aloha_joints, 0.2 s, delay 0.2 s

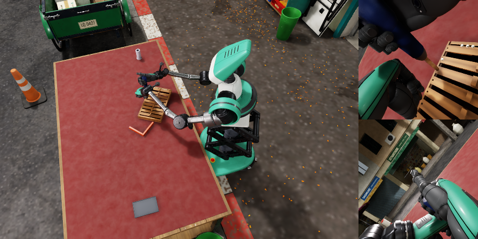R joints 45 11 -19 82 86 -31 31, 683 -7 216, 13 99 7, 99 -14 6, 0, tips 67 94 80, 21 46 82, 5 41 79, -12 37 72, -29 44 75. L joints 71 7 -43 61 43 -68 -4, 683 -5 63, 0 0 -100, -79 61 0, 0, tips 21 -44 81, 17 -48 125, 7 -43 74, -10 -40 66, -22 -39 59. Torso joints 175. Base. Camera 129 1146 1579, 13 -55 -83, -98 -21 -2
[1.241, 0.122, -0.759, 1.073, 0.756, -1.190, -0.061, 0.00, 0.021, -0.044, 0.081, 0.017, -0.048, 0.125, 0.007, -0.043, 0.074, -0.010, -0.040, 0.066, -0.022, -0.039, 0.059, 0.780, 0.200, -0.324, 1.434, 1.496, -0.539, 0.534, 0.00, 0.067, 0.094, 0.080, 0.021, 0.046, 0.082, 0.005, 0.041, 0.079, -0.012, 0.037, 0.072, -0.029, 0.044, 0.075, 0.175, 0.000, 0.000, 0.000]

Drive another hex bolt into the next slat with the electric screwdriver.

[1.243, 0.120, -0.759, 1.067, 0.757, -1.189, -0.064, 0.00, 0.021, -0.044, 0.080, 0.017, -0.049, 0.125, 0.007, -0.043, 0.074, -0.010, -0.040, 0.066, -0.022, -0.039, 0.060, 0.771, 0.190, -0.316, 1.423, 1.517, -0.539, 0.508, 0.00, 0.065, 0.096, 0.080, 0.022, 0.046, 0.078, 0.005, 0.043, 0.074, -0.012, 0.039, 0.068, -0.029, 0.044, 0.074, 0.175, 0.000, 0.000, 0.000]
